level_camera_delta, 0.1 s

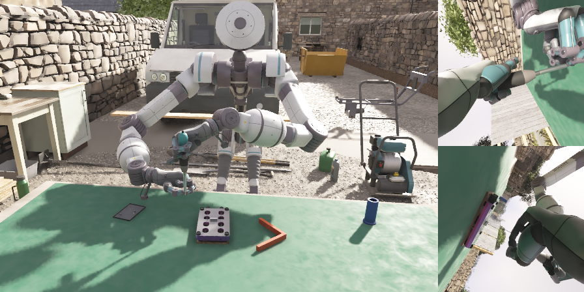R -120 561 1104, 46 1 -89, 88 -7 46, 0, tips 25 49 133, 28 65 136, 9 55 82. L -138 415 1043, -25 41 -88, 97 3 -26, 0, tips 84 -119 98, 30 -39 90, 7 -40 73. Base. Camera 689, 0 33 95, 100 0 0

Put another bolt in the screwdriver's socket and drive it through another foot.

R500500500501500500500t499503499i501496498m500500500 L500498502500500500500t499500500i501500493m500495498 B500500500
